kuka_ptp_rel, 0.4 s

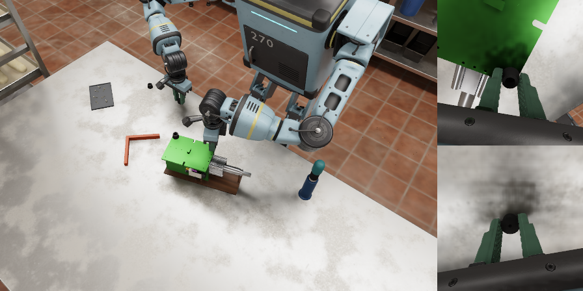R joints 65 68 -86 128 54 -72 64, 297 -304 20, 0 0 -100, 1 -100 0, 23. L joints 83 12 -76 91 64 -98 14, 457 6 127, 0 0 -100, -86 -50 0, 22. Torso joints 465. Base. Camera 996 430 1074, -47 -35 -81, -62 79 2

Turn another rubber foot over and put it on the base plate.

R: PTP_REL {A1 0.28, A2 0.76, A3 0.50, A4 1.10, A5 0.58, A6 -0.35, A7 -0.01}
R: GRIP(0.5)
L: PTP_REL {A1 -0.04, A2 -0.02, A3 -0.02, A4 0.07, A5 -0.06, A6 0.02, A7 0.08}
L: GRIP(33.2)
